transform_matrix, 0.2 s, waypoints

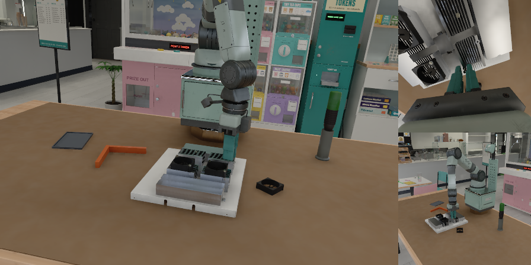R 376 93 81, 0 0 -100, -98 21 0, 13. Camera 1210 152 428, -93 -17 -33, -20 98 7
matrix: -0.212 -0.977 -0.004 0.376 -0.977 0.212 -0.001 0.093 0.001 0.003 -1.000 0.081; gripper: 0.013

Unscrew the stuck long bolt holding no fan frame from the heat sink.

matrix: -0.256 -0.967 -0.003 0.376 -0.967 0.256 0.000 0.093 0.001 0.003 -1.000 0.081; gripper: 0.021
